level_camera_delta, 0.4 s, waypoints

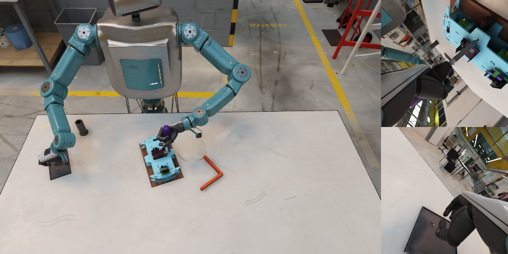R -656 1105 686, -8 99 9, -99 -7 -10, 4, tips 18 33 106, 18 61 108, 6 44 74. L -141 974 702, -47 16 -87, 86 -14 -49, 0, tips 36 -63 103, 20 -35 71, 6 -34 70. Base. Camera 1148, -1 77 64, 100 1 0

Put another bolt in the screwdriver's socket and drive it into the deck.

R500500500t500500500i500500500m500500500 L500503500501500500500t498497499i502488484m501491487
